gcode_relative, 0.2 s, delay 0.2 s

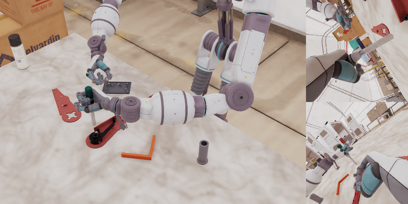R 556 -227 910, 1 94 -35, 100 -1 0, 0, tips 24 50 132, 28 68 135, 9 56 79. L 810 -132 995, 88 -48 2, 48 87 -8, 0, tips 47 -76 128, 30 -50 81, 8 -50 80. Base. Camera 1337 900 1970, -52 -54 -66, -70 71 -3

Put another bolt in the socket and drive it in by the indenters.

T1 G91 G1 X6.0 Y3.4 Z6.2 A4.7 B-1.1 C-6.7 S0.0
T2 G91 G1 X-25.6 Y-18.4 Z30.4 A-0.2 B0.2 C0.1 S0.0
